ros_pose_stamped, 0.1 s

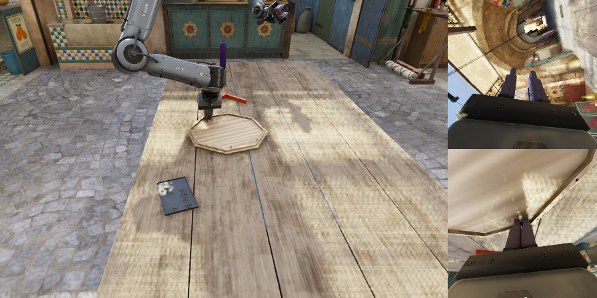R 144 -159 28, -17 41 -90, -94 -35 2, 6. L 426 166 411, 20 -96 21, 61 -4 -79, 27. Base. Camera 389 -1292 595, -13 83 -54, 99 16 1
right_pose: {position: {x: 0.1440, y: -0.1590, z: 0.0280}, orientation: {x: -0.799, y: 0.556, z: 0.193, w: 0.120}}
right_gripper: {position: 0.0062}
left_pose: {position: {x: 0.4258, y: 0.1658, z: 0.4105}, orientation: {x: 0.135, y: 0.615, z: -0.710, w: 0.316}}
left_gripper: {position: 0.0265}
base: {forward: 0.0000, left: 0.0000, turn_left: 0.000}

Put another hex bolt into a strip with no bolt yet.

right_pose: {position: {x: 0.1442, y: -0.1595, z: 0.0277}, orientation: {x: -0.800, y: 0.556, z: 0.192, w: 0.120}}
right_gripper: {position: 0.0212}
base: {forward: 0.0001, left: -0.0001, turn_left: 0.000}
